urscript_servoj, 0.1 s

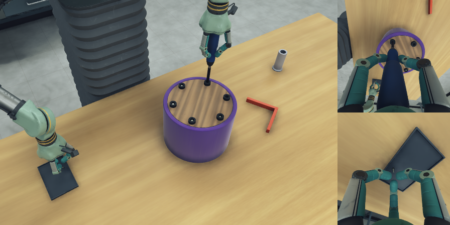R joints 64 53 -106 86 -123 63 -75, 446 -371 28, 0 0 -100, 15 -99 0, 11, tips 0 -14 133, 12 7 133, -12 7 132. L joints 101 39 -102 101 -113 98 75, 513 193 338, 2 -3 -100, 71 70 0, 21, tips 0 19 147, 20 -12 146, -11 -6 146. Torso joints 484. Base. Camera 1130 -341 973, -56 34 -76, 51 86 0
servoj([1.1255, 0.9236, -1.8442, 1.5040, -2.1474, 1.0934, -1.3061]) # right
rq_move(234) # right
set_thumb([0.000, -0.014, 0.133]) # right
set_index([0.012, 0.007, 0.133]) # right
set_middle([-0.012, 0.007, 0.132]) # right
servoj([1.7681, 0.6854, -1.7801, 1.7541, -1.9656, 1.7088, 1.3053]) # left
rq_move(217) # left
set_thumb([0.000, 0.019, 0.147]) # left
set_index([0.020, -0.012, 0.146]) # left
set_middle([-0.011, -0.006, 0.146]) # left
set_torso([0.484])
set_base([0.000, 0.000, 0.0000])

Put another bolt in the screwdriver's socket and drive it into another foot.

servoj([1.1254, 0.9242, -1.8442, 1.5051, -2.1481, 1.0930, -1.3053]) # right
set_index([0.011, 0.007, 0.133]) # right
servoj([1.7692, 0.6885, -1.7773, 1.7669, -1.9684, 1.7094, 1.3158]) # left
rq_move(243) # left
set_thumb([0.001, -0.007, 0.132]) # left
set_index([-0.010, 0.010, 0.122]) # left
set_middle([0.012, 0.005, 0.130]) # left
set_base([0.000, 0.000, 0.0001])
